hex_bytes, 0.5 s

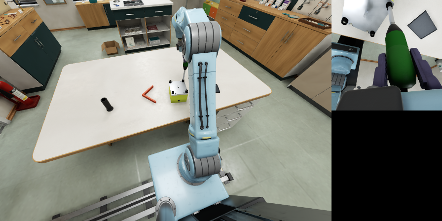R 121 374 649, 21 96 -16, 59 0 81, 36. Base. Camera 1408, 0 81 58, 100 0 0

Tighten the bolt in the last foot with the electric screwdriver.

80A7F9839800800800FFF800800800
